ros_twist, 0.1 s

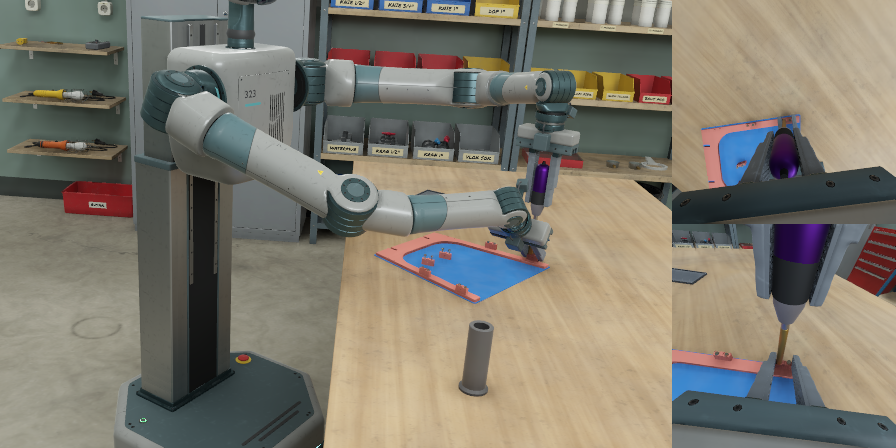R 710 300 27, 5 79 -62, 100 -6 0, 28. L 702 303 159, 0 1 -100, 100 -6 0, 34. Base. Camera 1167 -1331 632, -50 80 -33, 84 54 6

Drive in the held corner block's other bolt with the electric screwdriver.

right_twist: {linear: {x: 0.000, y: 0.000, z: 0.000}, angular: {x: 0.00, y: 0.00, z: 0.00}}
right_gripper: {position: 0.000}
left_twist: {linear: {x: 0.024, y: -0.003, z: 0.048}, angular: {x: 0.00, y: 0.00, z: 0.00}}
left_gripper: {position: 0.000}
cmd_vel: {linear: {x: 0.000, y: 0.000}, angular: {z: 0.00}}
